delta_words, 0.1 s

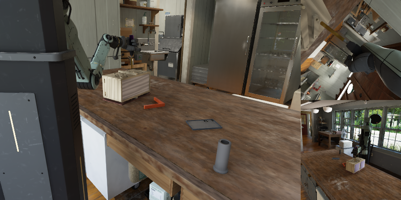R -50 93 1396, 99 3 12, -12 6 99, 0, tips 44 76 123, 27 50 77, 7 48 77, -13 45 71. Base. Camera 425, 1 32 95, 100 -2 0

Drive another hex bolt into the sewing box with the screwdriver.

R up 1 tipaway 0t499502499i501507493m499503497r500501499
